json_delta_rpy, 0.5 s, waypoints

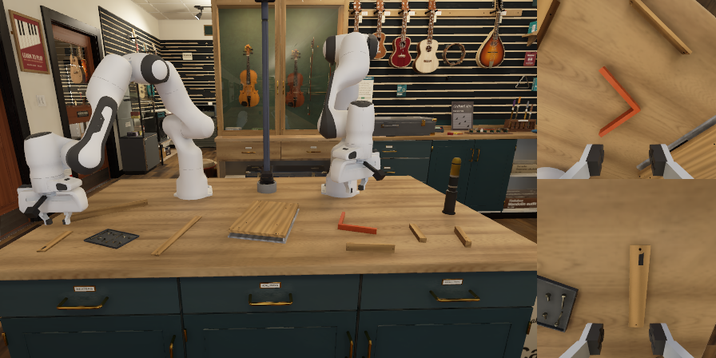R 535 -697 74, 0 1 -100, 0 -100 -1, 44. L 491 296 160, 0 0 -100, 50 -87 0, 44. Camera 1476 -19 463, -97 2 -26, 2 100 -1

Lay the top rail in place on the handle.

{"right": {"position": {"x": -2.4, "y": -17.1, "z": -5.7}, "rotation": {"roll": -0.3, "pitch": -0.2, "yaw": -0.2}}, "left": {"position": {"x": 0.1, "y": -0.1, "z": 0.0}}}
